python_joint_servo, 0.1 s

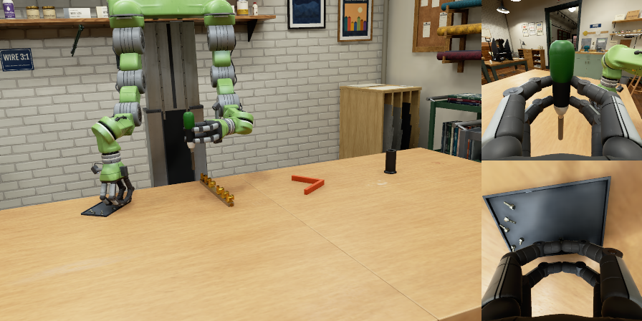R joints 19 12 22 60 41 -115 -117, 536 -342 769, 4 4 -100, -72 70 0, 0, tips 18 -7 129, 18 7 129, -18 6 130, -18 -6 130. L joints -10 -5 38 57 106 -61 16, 610 -97 994, 47 -88 0, -88 -47 -2, 22, tips 19 18 145, 18 -19 145, -18 -19 145, -18 19 145. Torso joints 727. Base. Camera 1921 -415 1242, -91 34 -25, 36 93 -5
right.servo_j([0.332, 0.216, 0.389, 1.054, 0.713, -1.999, -2.041])
right.gripper.move(0.000)
right.move_thumb(0.018, -0.007, 0.129)
right.move_index(0.018, 0.007, 0.129)
right.move_middle(-0.018, 0.006, 0.130)
right.move_ring(-0.018, -0.006, 0.130)
left.servo_j([-0.173, -0.080, 0.671, 0.993, 1.853, -1.063, 0.277])
left.gripper.move(0.022)
left.move_thumb(0.019, 0.018, 0.145)
left.move_index(0.018, -0.019, 0.145)
left.move_middle(-0.018, -0.019, 0.145)
left.move_ring(-0.018, 0.019, 0.145)
torso.move(0.727)
base.move(0.000, 0.000, 0.000)

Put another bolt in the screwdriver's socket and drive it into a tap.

right.servo_j([0.332, 0.208, 0.414, 1.063, 0.735, -2.039, -2.018])
right.move_thumb(0.018, -0.003, 0.127)
right.move_index(0.018, 0.000, 0.126)
right.move_middle(-0.018, -0.003, 0.125)
right.move_ring(-0.018, 0.003, 0.125)
left.gripper.move(0.007)
left.move_thumb(0.019, -0.013, 0.128)
left.move_index(0.017, 0.024, 0.118)
left.move_middle(-0.019, 0.023, 0.118)
left.move_ring(-0.019, -0.026, 0.115)
